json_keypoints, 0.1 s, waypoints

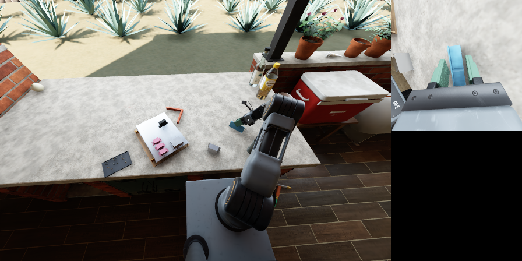R 547 -159 40, 13 66 -74, 70 -59 -41, 37. Base. Head -4 54. Camera 13 161 716, 59 -4 -81, -7 -100 0
{"arm": {"points": [531.3, -237.8, 128.6, 526.7, -141.6, 51.5, 566.5, -175.5, 28.1]}, "base": [0.0, 0.0, 0.000], "head": [-0.069, 0.943]}

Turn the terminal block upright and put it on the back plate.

{"arm": {"points": [530.7, -234.4, 122.1, 526.3, -138.3, 44.8, 566.4, -172.1, 21.7]}, "base": [0.9, 0.0, 0.000], "head": [-0.071, 0.943]}
